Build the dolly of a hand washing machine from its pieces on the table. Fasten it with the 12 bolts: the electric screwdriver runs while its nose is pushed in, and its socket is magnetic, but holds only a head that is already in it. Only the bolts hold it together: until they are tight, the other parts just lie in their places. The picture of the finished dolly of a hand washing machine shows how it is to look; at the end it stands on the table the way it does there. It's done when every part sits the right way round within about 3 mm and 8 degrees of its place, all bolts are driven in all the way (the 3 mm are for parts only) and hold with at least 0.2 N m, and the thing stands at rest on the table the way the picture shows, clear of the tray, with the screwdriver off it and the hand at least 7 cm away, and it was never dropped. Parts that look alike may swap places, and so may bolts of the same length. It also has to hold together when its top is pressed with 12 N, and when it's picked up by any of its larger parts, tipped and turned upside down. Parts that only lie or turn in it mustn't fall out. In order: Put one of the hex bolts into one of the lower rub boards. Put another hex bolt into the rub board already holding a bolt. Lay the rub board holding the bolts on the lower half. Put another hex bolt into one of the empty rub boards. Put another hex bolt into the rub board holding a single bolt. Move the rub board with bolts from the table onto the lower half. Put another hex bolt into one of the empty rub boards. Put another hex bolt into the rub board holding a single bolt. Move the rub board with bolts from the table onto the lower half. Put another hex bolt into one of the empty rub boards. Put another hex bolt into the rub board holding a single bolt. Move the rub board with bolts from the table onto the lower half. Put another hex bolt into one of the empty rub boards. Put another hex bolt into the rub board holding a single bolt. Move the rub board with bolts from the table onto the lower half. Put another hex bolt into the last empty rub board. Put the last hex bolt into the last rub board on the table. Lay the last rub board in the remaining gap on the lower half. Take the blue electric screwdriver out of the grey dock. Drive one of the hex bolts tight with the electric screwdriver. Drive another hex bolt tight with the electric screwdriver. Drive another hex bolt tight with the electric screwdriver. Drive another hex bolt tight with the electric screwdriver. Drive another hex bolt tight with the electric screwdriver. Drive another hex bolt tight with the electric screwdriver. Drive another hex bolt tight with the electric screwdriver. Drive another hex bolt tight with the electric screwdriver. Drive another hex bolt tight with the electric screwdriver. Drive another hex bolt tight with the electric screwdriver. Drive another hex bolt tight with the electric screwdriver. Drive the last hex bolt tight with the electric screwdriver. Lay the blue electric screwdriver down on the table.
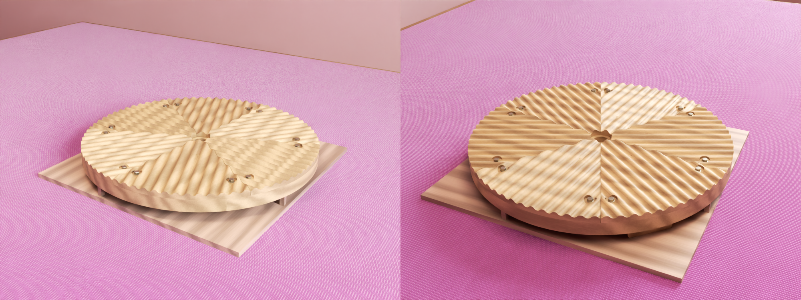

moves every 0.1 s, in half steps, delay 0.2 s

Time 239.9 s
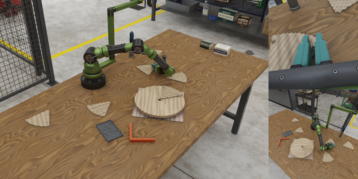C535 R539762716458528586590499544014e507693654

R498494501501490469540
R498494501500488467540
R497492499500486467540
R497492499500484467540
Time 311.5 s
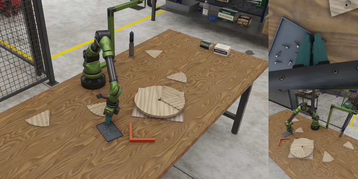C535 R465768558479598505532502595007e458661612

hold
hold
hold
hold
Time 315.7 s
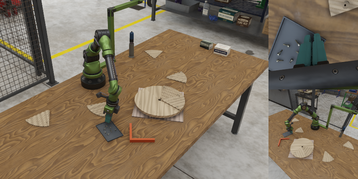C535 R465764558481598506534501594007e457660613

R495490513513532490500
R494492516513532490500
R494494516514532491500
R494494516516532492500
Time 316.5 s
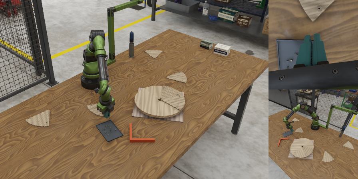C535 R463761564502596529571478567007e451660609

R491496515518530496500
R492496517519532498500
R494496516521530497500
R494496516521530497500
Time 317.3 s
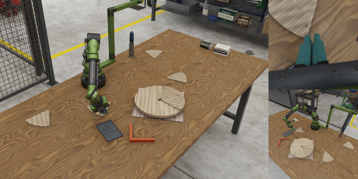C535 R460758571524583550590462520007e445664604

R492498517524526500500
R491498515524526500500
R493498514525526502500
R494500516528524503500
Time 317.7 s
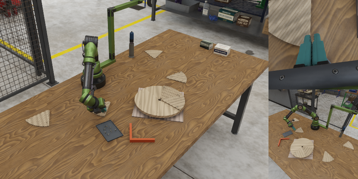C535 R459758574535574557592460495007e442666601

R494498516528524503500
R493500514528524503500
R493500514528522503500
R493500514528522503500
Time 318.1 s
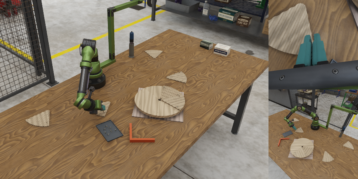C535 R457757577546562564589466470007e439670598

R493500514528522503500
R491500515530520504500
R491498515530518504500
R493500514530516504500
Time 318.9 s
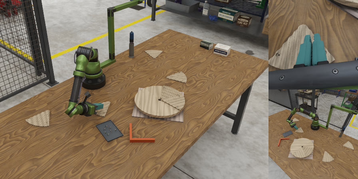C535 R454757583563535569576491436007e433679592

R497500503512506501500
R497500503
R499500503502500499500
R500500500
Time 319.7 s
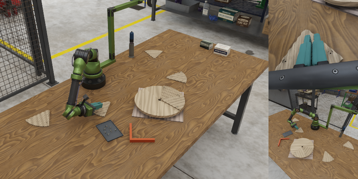C535 R454757584566528570573499431007e431681591

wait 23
R506504495
R516510486
R524514480
R527514477
R524514480
R515514489
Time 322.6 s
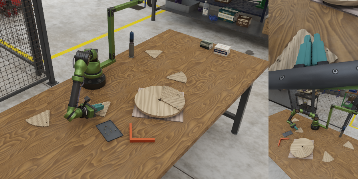C535 R457759581566528570573500432007e433684590

R506512495
R501510497
R500508500
hold
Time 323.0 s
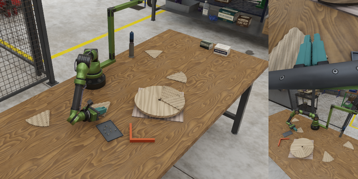C535 R460762579566528570573499431007e434687588

R500504500
R500506500
hold
hold
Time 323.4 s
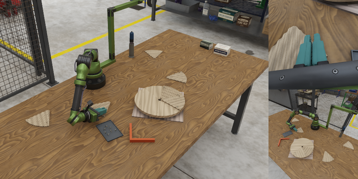C535 R460763579566528570573500431007e434688588

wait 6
R500502500
hold
R500504500
R500504500500500500514
R500504500498500501507
hold
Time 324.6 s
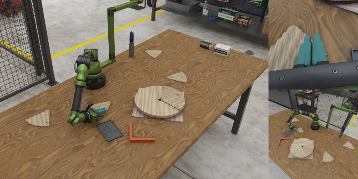C535 R460763579566527570573500431007e434688588

hold
hold
hold
hold
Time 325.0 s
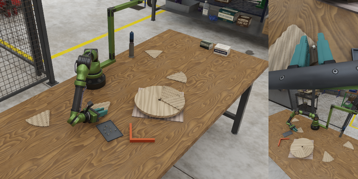C535 R460764579566528570573499431013e434688588

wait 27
R500498500
R500486500
R501474497496498500503
R503474492486494502500e517472512
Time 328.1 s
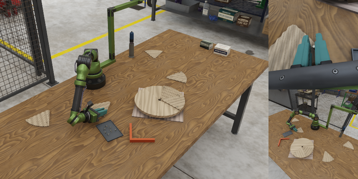C535 R460763579566528570573499431014e434687588

R506482484477488502500
R507488477472486502500
R509492472469484504496
R511492471469484504500
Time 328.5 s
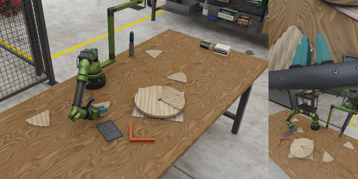C535 R461758576561540569577490437017e438682591

R510494469469482504500
R509496467469482504505
R509496467471480504515
R511496466471480504500
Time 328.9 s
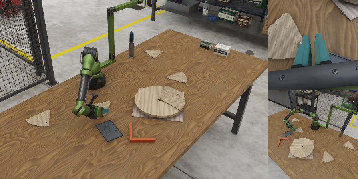C535 R463757569550557565585480452012e442677594

R511498466471480504500
R511500466471478504500
R511500466474476505488
R511502466474476505500
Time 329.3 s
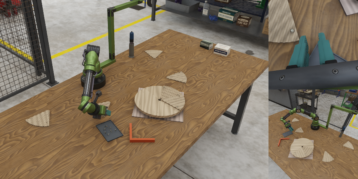C535 R465757562538572558592474471027e447675596

R509502467475476507500
R510502465475476507500
R510502465475476507500
R510504465477474506500
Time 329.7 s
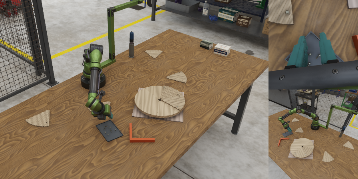C535 R467757555524584549597476493014e451675597

R510504465477474508500
R511506466478474510500
R511506466478472510500
R508508465480472509500
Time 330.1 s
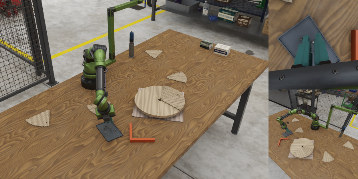C535 R470758547510592537597483515012e455676598

R509508467483474510500
R508506470483478510500
R508504474486480509500
R505504482490486507500
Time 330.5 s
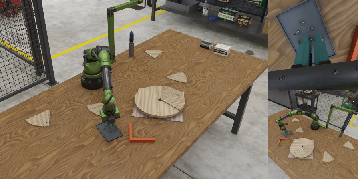C535 R472759540497597525593493536012e460678598

R506504489494490505500
hold
R499500498498498501500
hold
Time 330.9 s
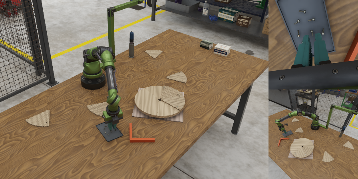C535 R472760537491598520590499543012e462679598

hold
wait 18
R498502501
R493510510
R490516520
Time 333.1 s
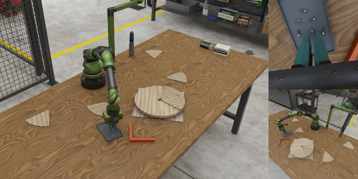C535 R472760537491598519590499544012e462679599

R489520523500498500500
R488520521
R491520515
R497516508
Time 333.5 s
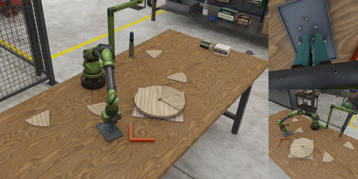C535 R470764542491598519590499544012e461676601

R501512502
R500508500
R499506498
R498506501
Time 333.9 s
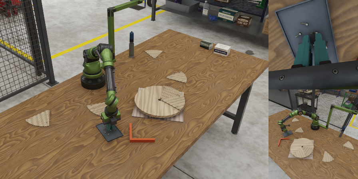C535 R469767543491598519590499544012e462676600

R500504500
hold
hold
hold
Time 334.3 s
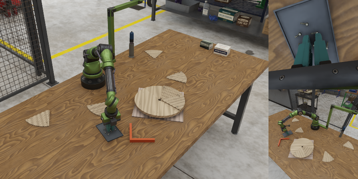C535 R469768542491598519590499544012e462676600

hold
hold
hold
hold
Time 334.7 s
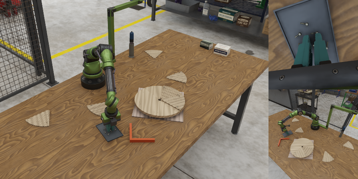C535 R469768543491598519590499544012e462676600

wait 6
R500502500500500500497
hold
hold
hold
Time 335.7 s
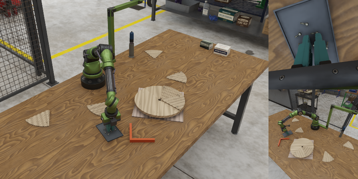C535 R469768543491598519590499544012e462676600

hold
R498502501500500500497
hold
hold
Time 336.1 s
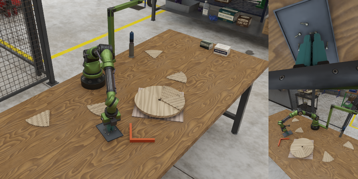C535 R469768543491598519590499544007e462676600

hold
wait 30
R500496500
R500484500
R495470504504504498500
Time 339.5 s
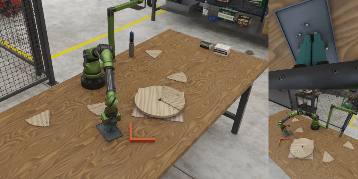C535 R469768543491598519590499544007e462676600

R488470517509514496500
R480476529515522495500
R475484540519526493500
R470488545521528493500
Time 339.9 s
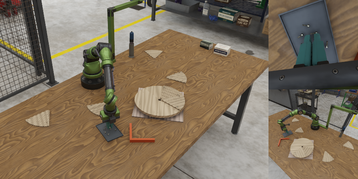C535 R468762545495597524592496538007e459673601

R466490546523528494500
R468490546523528494500
R469490547522528494500
R469492547523528494500
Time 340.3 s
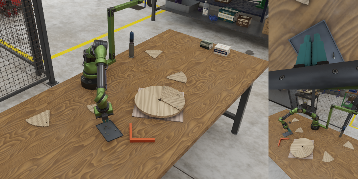C535 R461760555506592539598486517007e453670601

R471492547523528494500e479494498
R472492548524528495500
R472494548524526495500
R472496548526526495500
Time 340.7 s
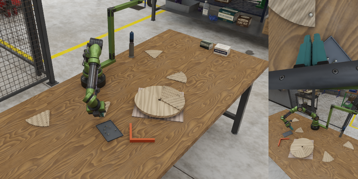C535 R455758565520584551598481493007e448668601

R472496548526524495500
R470496549526524495500
R472496548526524495500
R471498547526524495500
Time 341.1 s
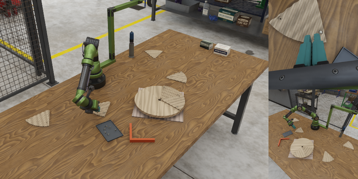C535 R449757575534572561594480471007e442667600

R472500548526524495500
R472500548529524496500
R472500548529522496500
R472502548528520494500
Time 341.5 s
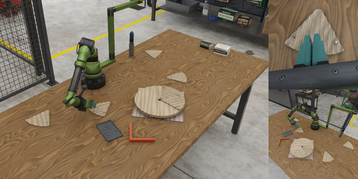C535 R443756586549557566585484451007e435669599

R473502548528520494500
R475502547528520494500
R479502541524518495500
R482502533520512495500
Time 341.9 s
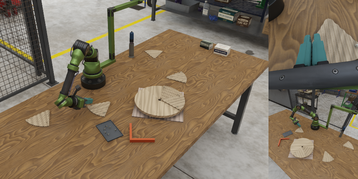C535 R437757596562541567576492435007e427672597

R487502524514508496500e489518490
R491502515510506498500
hold
R499500503502500499500
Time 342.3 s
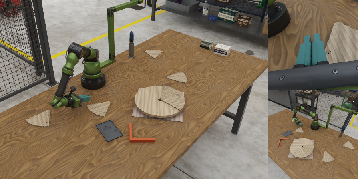C535 R433757602569530566569499428007e424675595

hold
R500500500
hold
hold
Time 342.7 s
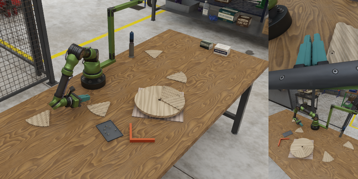C535 R433757603570528566569500428007e424676595

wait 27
R507504492
R518510483
R527512477
R526512475
R521514479
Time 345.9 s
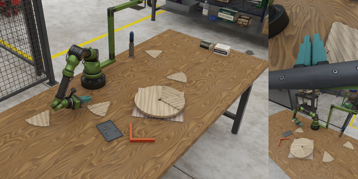C535 R436759600569528566569500428007e425677593

R512514488
R506510495
R504508498
R500508500
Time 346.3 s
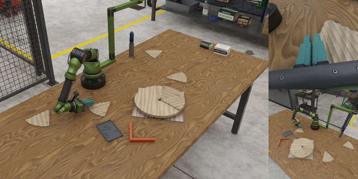C535 R439761597570528566569500428007e427680592

R497506499
R499504498
R500504500
hold
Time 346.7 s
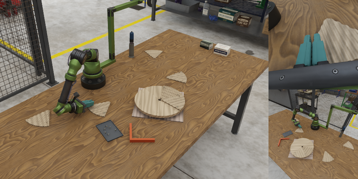C535 R439763597570528566569500428007e427681591

hold
hold
hold
hold
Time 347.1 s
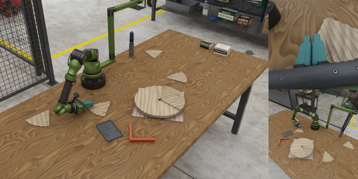C535 R439763597570528566569500428007e427682591

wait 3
R502502499
R502504499
hold
R500502500500500500507
hold
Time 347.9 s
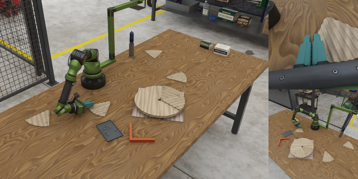C535 R439763597569528566569500428007e427682591

hold
hold
hold
hold
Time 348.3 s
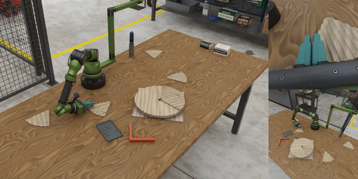C535 R439764597569528566569500428014e427682591

hold
hold
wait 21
R500490500498500501500
R500478500497500503540e514478511
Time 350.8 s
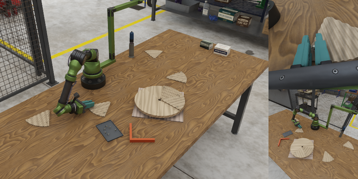C535 R439764597569528566569500428014e427682591

R502478499490498511540
R501486497484498518540
R503490497478496523540
R504492494475496527540
